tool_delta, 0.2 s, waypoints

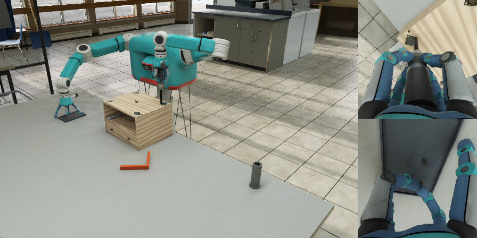R -695 804 1754, 0 100 0, 25 0 -97, 0, tips 0 -6 110, 77 0 122, 0 6 110, -76 0 122. L -95 500 1516, -3 100 -2, -57 -3 -82, 22, tips 0 15 122, 17 0 122, 0 -20 122, -18 0 122. Base. Camera 1588, 0 43 90, 100 0 0

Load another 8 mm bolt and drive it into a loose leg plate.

R500500501500500500501t500502498i498500500m500494496r500500500 L500500506501500500485t499477485i465506474m495531480r536506472 B500500500
